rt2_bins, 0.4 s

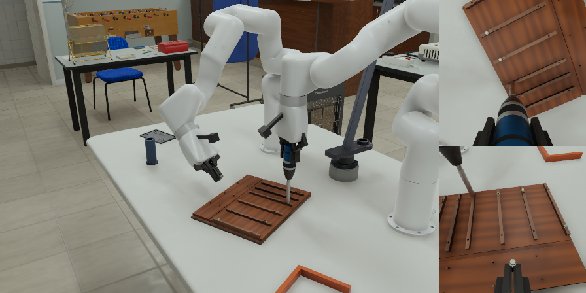R 469 -81 99, -25 69 -68, 95 31 -4, 2. L 306 81 193, 1 -1 -100, 0 -100 1, 37. Camera 1018 978 688, -44 -81 -39, -88 48 -3

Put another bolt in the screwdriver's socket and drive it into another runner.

0 113 183 108 132 123 133 255 128 128 128 128 128 128 176
